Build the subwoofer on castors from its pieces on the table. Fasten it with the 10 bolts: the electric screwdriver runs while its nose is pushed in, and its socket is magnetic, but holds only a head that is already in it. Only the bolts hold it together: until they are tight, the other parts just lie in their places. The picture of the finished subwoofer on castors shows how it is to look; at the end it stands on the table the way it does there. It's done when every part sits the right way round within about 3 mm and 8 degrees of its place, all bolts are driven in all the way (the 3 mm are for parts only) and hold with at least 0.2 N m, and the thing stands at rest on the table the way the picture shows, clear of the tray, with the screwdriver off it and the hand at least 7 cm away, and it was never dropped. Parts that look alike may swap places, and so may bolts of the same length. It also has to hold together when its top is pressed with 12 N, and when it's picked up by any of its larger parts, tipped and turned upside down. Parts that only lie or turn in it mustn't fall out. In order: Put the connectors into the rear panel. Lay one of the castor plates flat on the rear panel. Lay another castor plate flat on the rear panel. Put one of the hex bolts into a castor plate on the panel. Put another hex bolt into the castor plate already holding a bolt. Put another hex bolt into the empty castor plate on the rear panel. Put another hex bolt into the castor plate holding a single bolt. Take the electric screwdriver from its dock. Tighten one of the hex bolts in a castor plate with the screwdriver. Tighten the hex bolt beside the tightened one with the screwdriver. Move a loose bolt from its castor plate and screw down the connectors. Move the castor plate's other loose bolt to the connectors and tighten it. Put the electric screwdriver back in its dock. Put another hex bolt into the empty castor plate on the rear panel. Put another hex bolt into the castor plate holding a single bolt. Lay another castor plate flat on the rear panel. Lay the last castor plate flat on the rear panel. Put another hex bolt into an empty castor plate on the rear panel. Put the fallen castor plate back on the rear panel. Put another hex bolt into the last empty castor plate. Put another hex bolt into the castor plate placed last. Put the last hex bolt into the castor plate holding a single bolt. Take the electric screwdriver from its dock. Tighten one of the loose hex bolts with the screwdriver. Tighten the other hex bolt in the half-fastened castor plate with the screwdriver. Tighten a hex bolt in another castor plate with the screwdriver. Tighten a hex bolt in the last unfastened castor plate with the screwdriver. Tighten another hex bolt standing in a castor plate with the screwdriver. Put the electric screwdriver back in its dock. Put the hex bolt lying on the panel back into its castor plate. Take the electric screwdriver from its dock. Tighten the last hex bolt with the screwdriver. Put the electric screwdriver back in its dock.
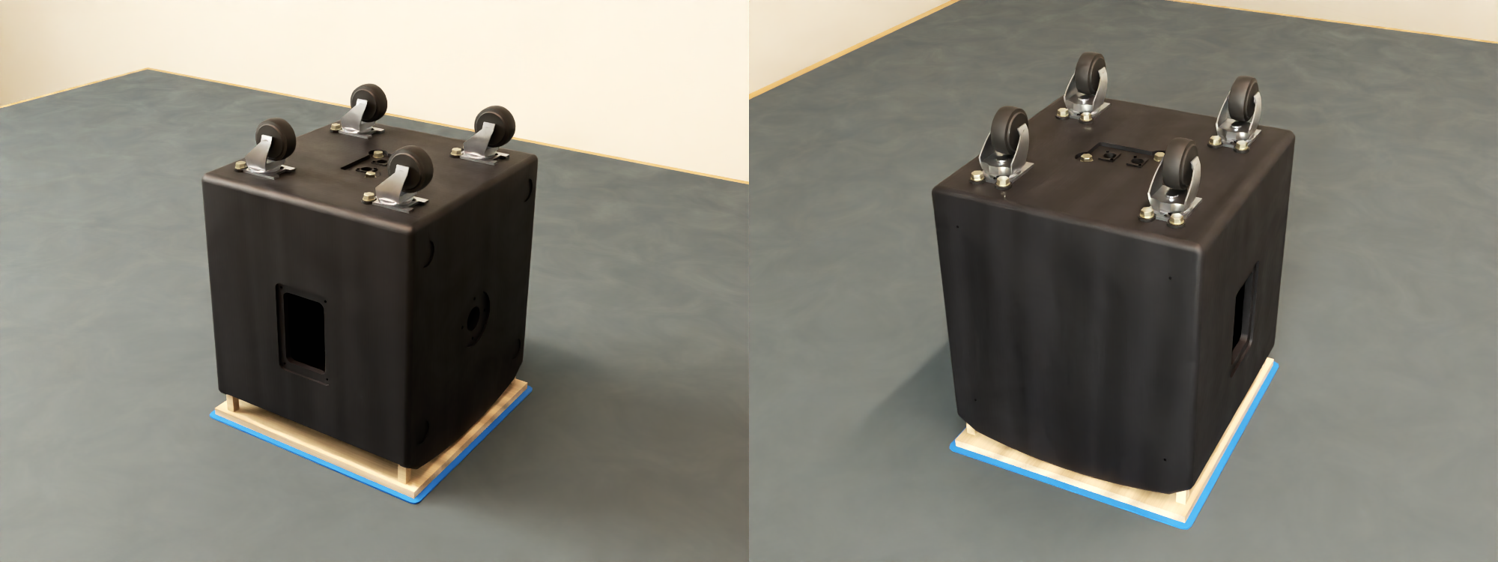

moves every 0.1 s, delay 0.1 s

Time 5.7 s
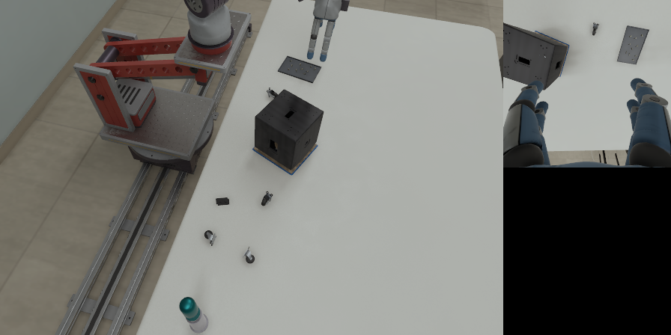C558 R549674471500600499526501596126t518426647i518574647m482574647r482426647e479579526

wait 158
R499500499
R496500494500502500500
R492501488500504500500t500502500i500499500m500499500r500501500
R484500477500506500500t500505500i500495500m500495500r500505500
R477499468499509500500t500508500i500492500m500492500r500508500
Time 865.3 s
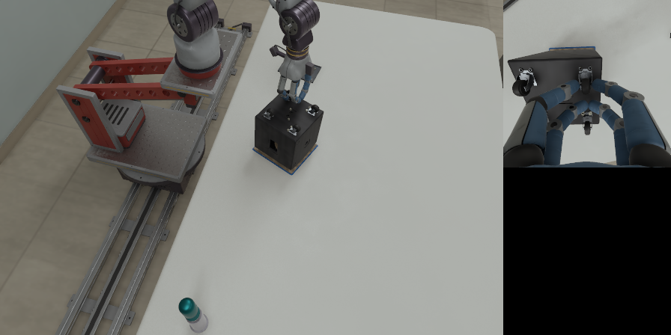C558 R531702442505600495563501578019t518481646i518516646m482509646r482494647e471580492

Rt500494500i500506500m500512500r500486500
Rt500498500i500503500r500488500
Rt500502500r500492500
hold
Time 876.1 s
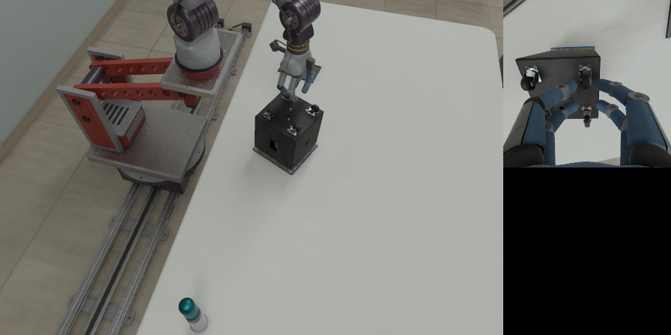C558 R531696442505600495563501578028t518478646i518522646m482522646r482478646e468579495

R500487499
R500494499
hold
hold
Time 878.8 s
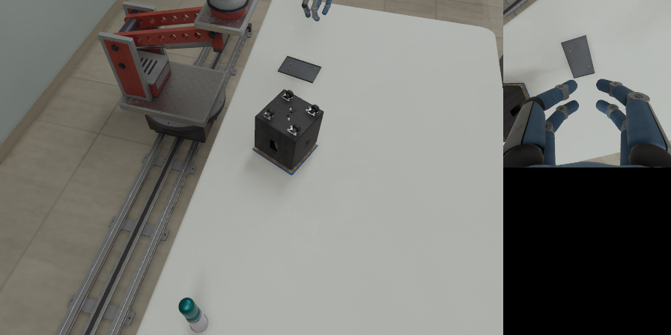C558 R554690532505600495563501578028t518478646i518522646m482522646r482478646e489578587

B499573499
B499570499
B499568500
R500500500 B499564500
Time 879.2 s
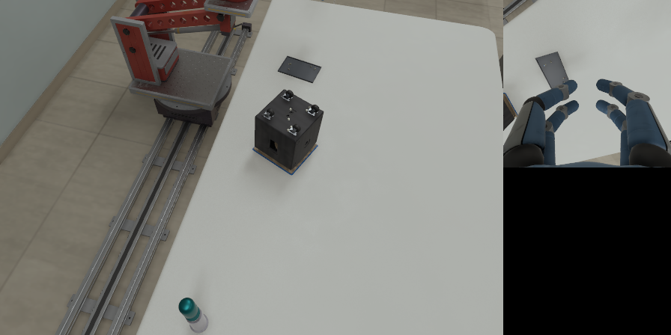C558 R561690562505600495563501578028t518478646i518522646m482522646r482478646e497578616

B499560500
B500555500
B500551500
B499545500
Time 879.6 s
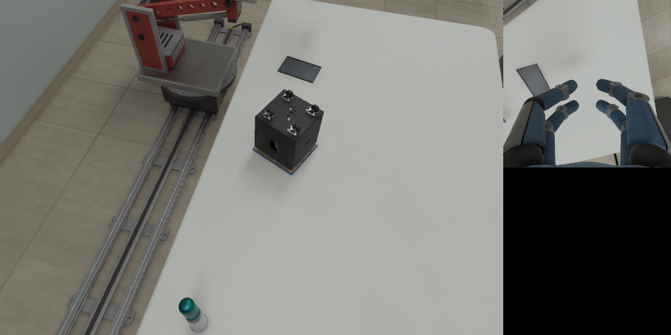C558 R568690586505600495563501578028t518478646i518522646m482522646r482478646e503578641

B499539500
B500533500
B500527500
B499520500
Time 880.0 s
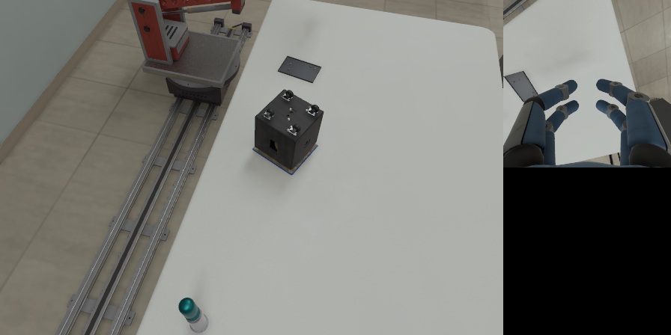C558 R571690601505600495563501578028t518478646i518522646m482522646r482478646e507578658

B499513500
hold
hold
hold
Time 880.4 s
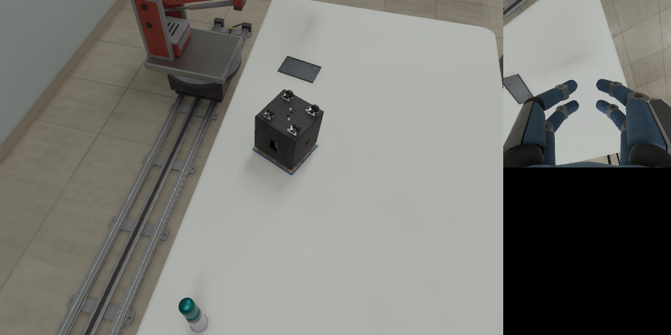C558 R573690609505600495563501578028t518478646i518522646m482522646r482478646e509578664

hold
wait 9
R500500499t500498500i500502500m500502500r500498500
R499503495t500494500i500506500m500506500r500494500
R498507489t500491500i500509500m500509500r500491500
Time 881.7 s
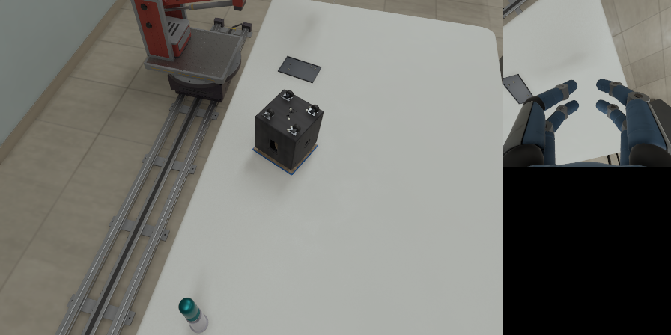C558 R573690609505600495563501578028t518478646i518522646m482522646r482478646e509578663

R494511479500499500500t500489500i500511500m500511500r500489500
R490515469500498501500t500489500i500512500m500512500r500488500
R487520460501498501500t500489500i500512500m500512500r500488500
R487523455501498501500t500489500i500512500m500512500r500488500
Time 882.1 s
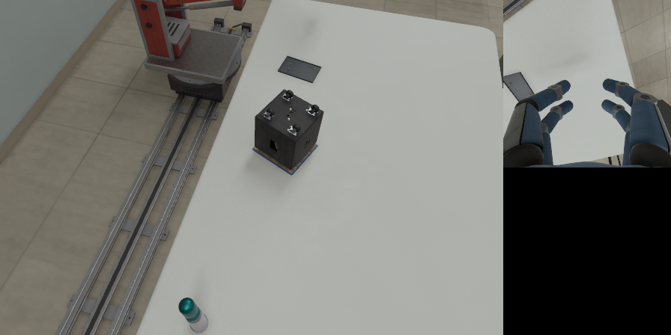C558 R571695600505600495562501578051t518466646i518533647m482533646r482467647e512579658

R487522453500497501500t500489500i500512500m500512500r500488500
R486521454t500489500i500512500m500512500r500488500
R485522456500498501500t500489500i500512500m500512500r500488500
R485523457500498501500t500489500i500512500m500512500r500488500
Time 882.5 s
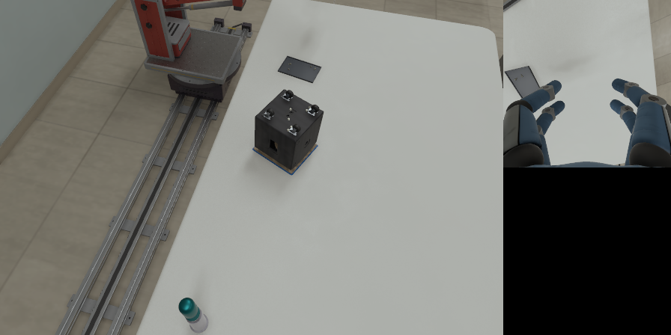C558 R565704581504600497559500581079t518452647i518547647m482547647r482453647e518584644

R486525455500497501500t500488500i500512500m500512500r500488500
R487526453500497501500t500489500i500512500m500512500r500488500
R487526453500498501500t500489500i500511500m500512500r500488500
R487524455500498501500t500489500i500511500m500511500r500489500
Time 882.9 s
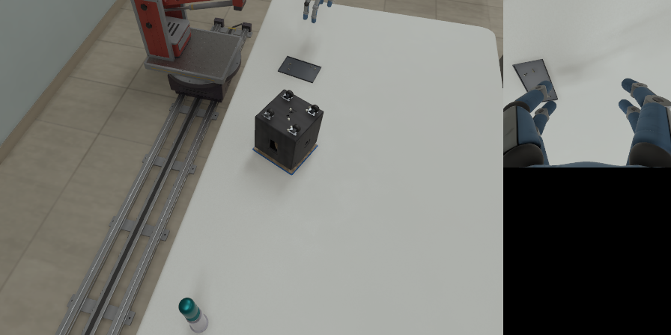C558 R560714562502600498556500583108t518438647i518562647m482562647r482438647e521593627

R488524456500498501500i500508500m500508500r500492500
R489524456500498501500t500495500
R489524456500498501500i500502500
R489523457500498500500
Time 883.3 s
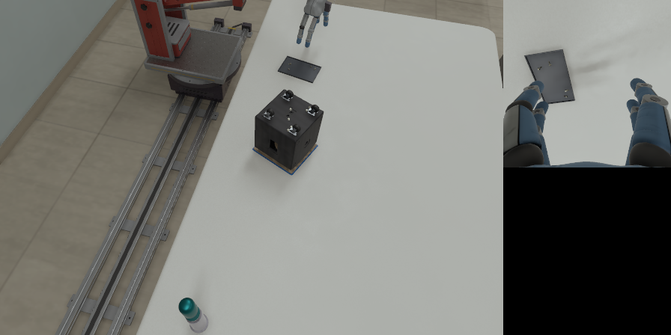C558 R555724544501600500554500584126t518427647i518573647m482574647r482426647e523604612

R490522460500498500500
R491518465499498501500
R494513474
R495508483499499500500
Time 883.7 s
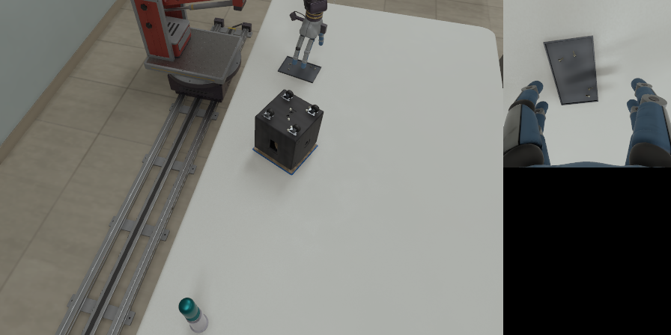C558 R551733527500600500551500586126t518426647i518574647m482574647r482426647e523616599

R497504492
hold
hold
hold
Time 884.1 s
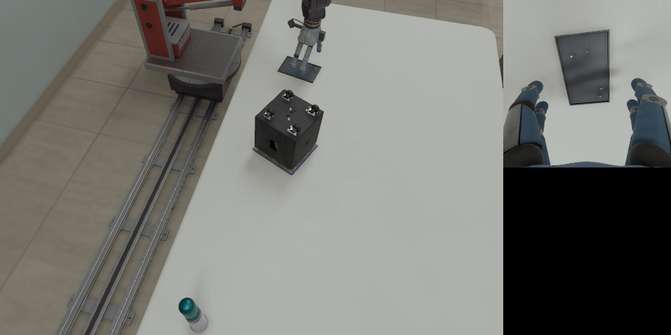C558 R549735522500600500550500586126t518426647i518574647m482574647r482426647e522620596

hold
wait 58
R500497499
R500491499
R501480499
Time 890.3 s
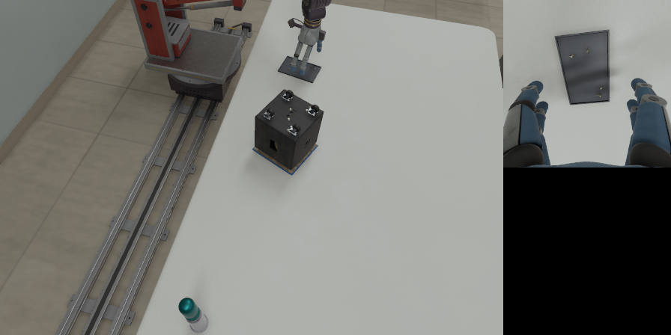C558 R549734522500600499550501586126t518426647i518574647m482574647r482426647e522620596

R501469499
R500459499
R499451500
R499447501
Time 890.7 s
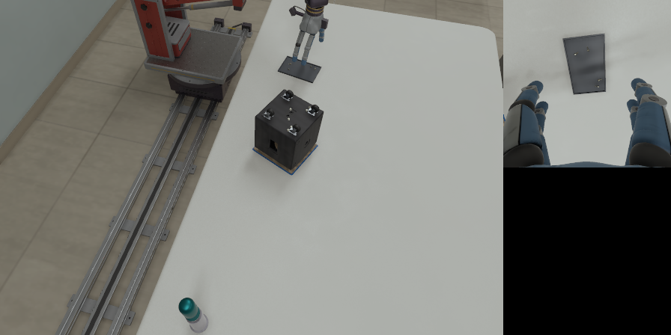C558 R549720522500600499550501586126t518426647i518574647m482574647r482426647e521615600

R500447501
R500451499
R500457498
R500466498
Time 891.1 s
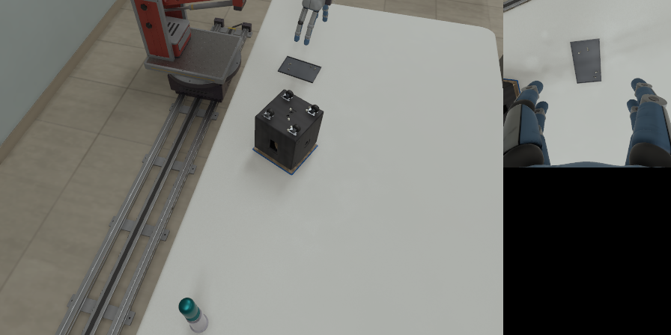C558 R549699522500600499550501586126t518426647i518574647m482574647r482426647e519607606

R501476499
R501487500
R500494500
hold
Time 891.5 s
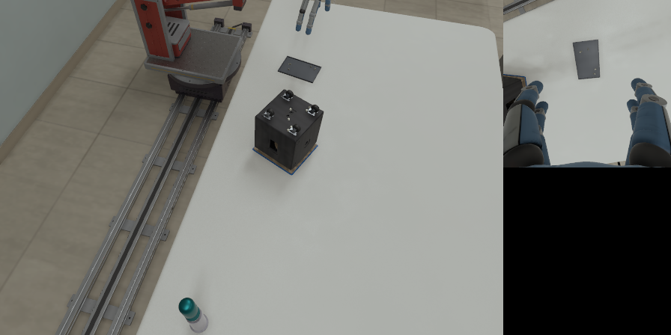C558 R549690522500600499550501586126t518426647i518574647m482574647r482426647e518605608

R500500500
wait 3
B500498500
B501491500
B501478500
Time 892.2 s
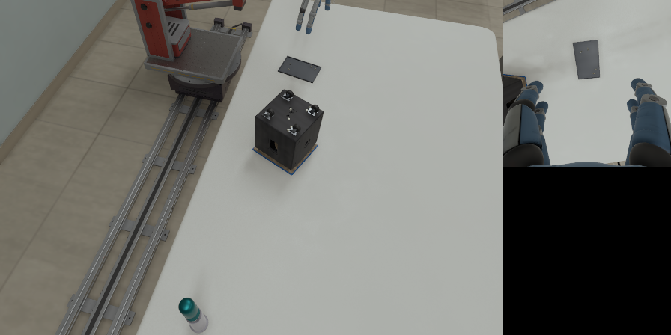C558 R549690522500600499550501586126t518426647i518574647m482574647r482426647e518605608

B500464500
B500452500
B501443500
B501437501
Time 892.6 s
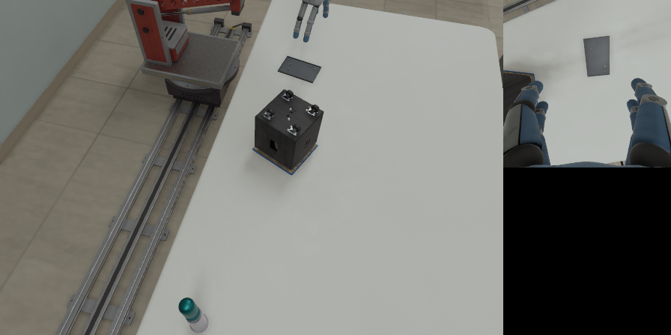C558 R546690509500600499550501586126t518426647i518574647m482574647r482426647e515605595

B501435501
B501437500
B501441500
B500449500
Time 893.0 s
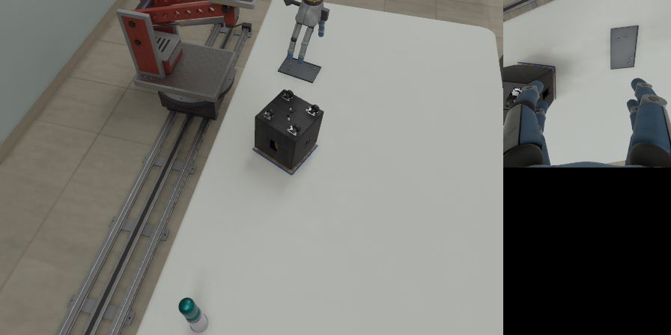C558 R540690483500600499550501586126t518426647i518574647m482574647r482426647e508605569

B500460501
B501473500
B500486500
hold
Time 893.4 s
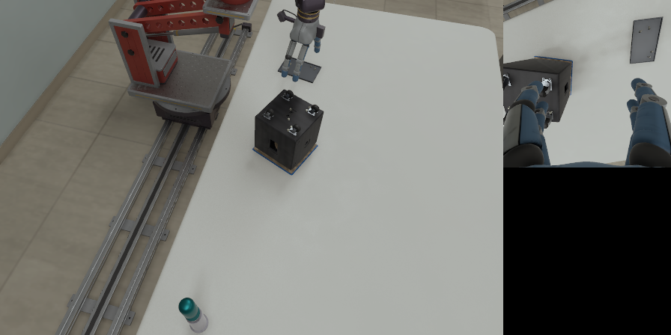C558 R536690466500600500550500587126t518426647i518574647m482574647r482426647e504605552

hold
hold
hold
hold
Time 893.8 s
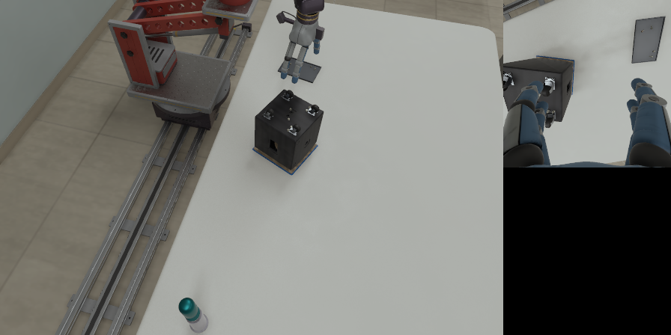C558 R535690465500600499550501586126t518426647i518574647m482574647r482426647e503605551

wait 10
R500500501500501500500
R500501503500505500500
R501503506499510501500t500503500i500497500m500498500r500502500
R501506510499516502500t500506500i500494500m500494500r500506500
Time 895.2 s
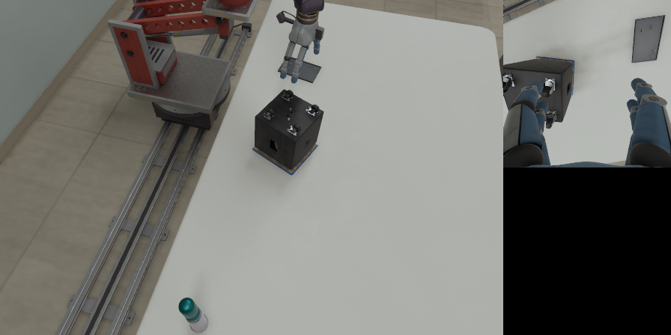C558 R535690465500600499553501585126t518426647i518574647m482574647r482426647e503605552

R502509514499522502500t500509500i500491500m500491500r500509500
R503512518498529502500t500510500i500490500m500490500r500510500
R504513520497533502500t500510499i500489499m500490499r500510499
R504514520497535502500t500507499i500490499m500490499r500510499
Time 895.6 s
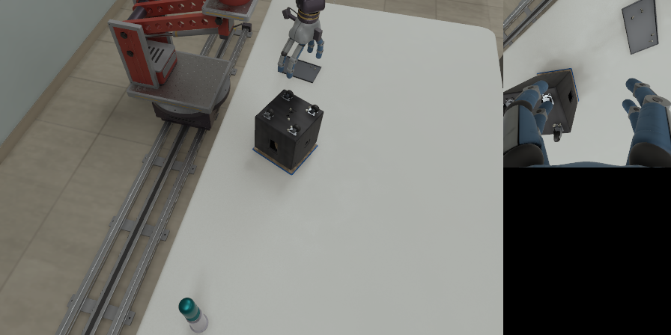C558 R536694471497600498576504565114t518435647i518565647m482564647r482435647e504602555

R504516519497535502500t500505500i500490500m500490500r500510500
R503516519496535502500t500505500i500490500m500490500r500510500
R503515519496534501500t500507500i500489500m500489500r500511500
R504513517496532501500t500508500i500488496m500488496r500512496
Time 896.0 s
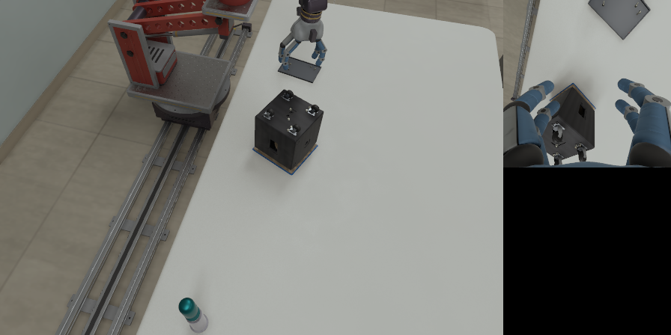C558 R537700479492600495598509520093t518444646i518552647m482552647r482447647e506599560

R504512515496531500500t500508500i500488491m500488491r500512491
R504513515495532500500t500508499i500489487m500489487r500511487
R503514515495533500500t500508496i500490488m500490488r500510488
R504515515494533500500t500508492i500490492m500490492r500510492
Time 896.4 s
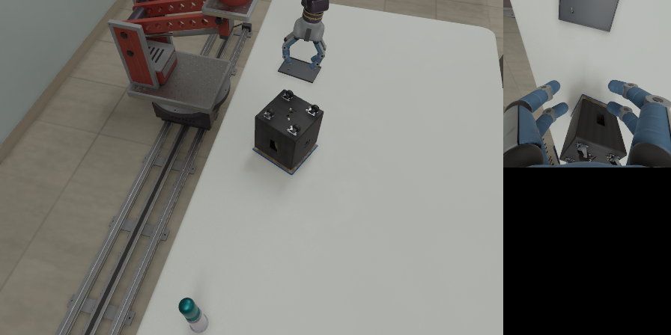C558 R539706486489599493596508473067t518454646i518536639m482537639r482463639e507597563

R504515514494533499500t500509489i500490496m500490496r500510496
R504515513494531498500t500510488i500490499m500490499r500510499
R503514511495530498500t500510492i500490500m500490500r500510500
R502514511494531498500t500509496i500489500m500490500r500510500
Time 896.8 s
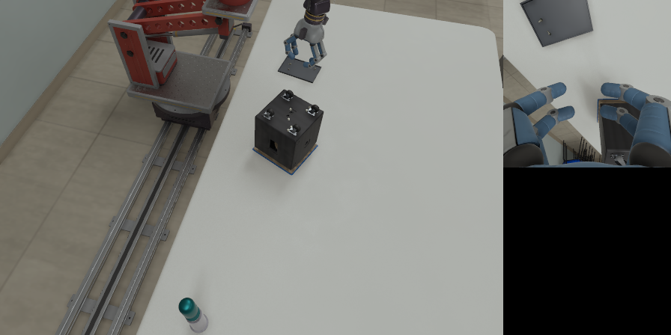C558 R540712491487599490573503432043t518466635i518525631m482525631r482475631e509597565

R501514510494532498500t500507499i500489500m500489500r500511500
R501514511494532497500t500506500i500494500m500494500r500506500
R501514512494532497500t500506500i500496500m500495500r500505500
R500514512493532497500t500508500
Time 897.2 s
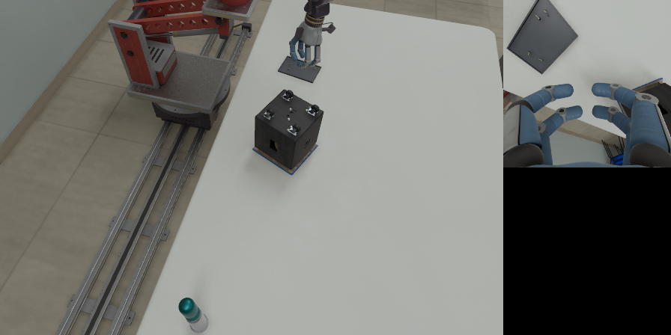C558 R541718496485598488536494407022t518475631i518513631m482514631r482486631e511597566

R499514511493532496500t500510500
R498512510494530496500t500506500
R498511510494529496500t500505500
R498513512494530495500t500501498i500497498m500497498r500503498
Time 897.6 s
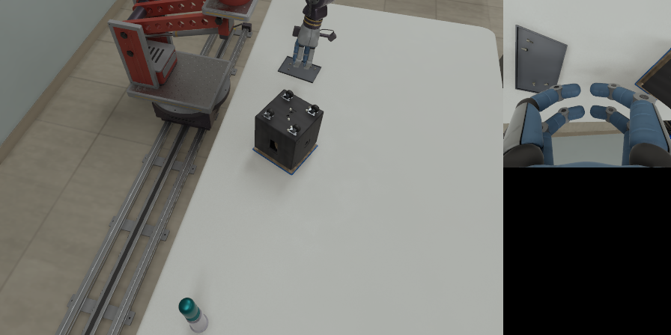C558 R540723500484598486491484402011t518485631i518512631m482511631r482488631e513597567

R498514513494531495500t500503498i500494497m500494497r500506497
R497514514495531495500t500502500i500500499m500501500r500499500
R496513513495531495500i500502501r500498501
R495512513495530494500
